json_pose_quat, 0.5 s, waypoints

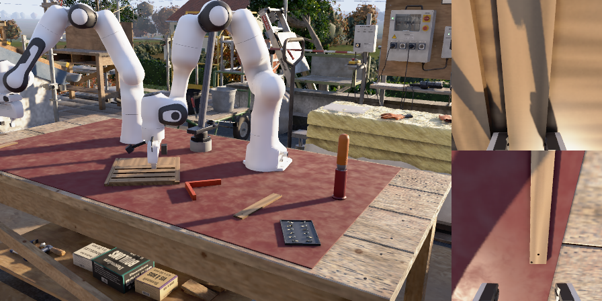R 465 -769 869, -1 0 -100, 11 -99 0, 55. L 348 26 784, 0 0 -100, -78 -63 0, 33. Camera 1625 1195 1341, -80 -52 -28, -55 84 1
{"right": {"position": [0.465, -0.769, 0.869], "rotation": [0.002, -0.999, -0.053, 0.003], "gripper": 0.055}, "left": {"position": [0.348, 0.026, 0.784], "rotation": [0.002, 0.902, -0.432, 0.001], "gripper": 0.033}}

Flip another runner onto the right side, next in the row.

{"right": {"rotation": [0.003, -0.999, -0.053, 0.002]}, "left": {"position": [0.348, 0.027, 0.783], "rotation": [0.002, 0.902, -0.431, 0.000], "gripper": 0.048}}
